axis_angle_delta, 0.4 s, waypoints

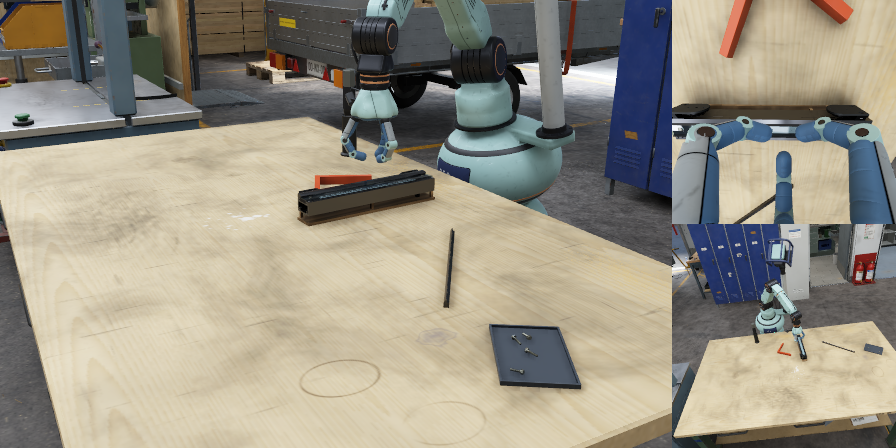R 431 275 97, 1 1 -100, -91 43 0, 30, tips 0 -23 132, 20 11 133, -20 11 133. Base. Camera 1154 1548 489, -42 -84 -34, -89 45 -1

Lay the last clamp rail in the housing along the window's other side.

position: 0.0 0.1 0.0; rotation: -0.36 -0.16 -0.92 0.1; gripper: 3.0; thumb: 0.0 0.1 0.0; index: 0.0 0.0 0.0; middle: 0.0 0.1 0.0
base: 0.0 1.2 0.0
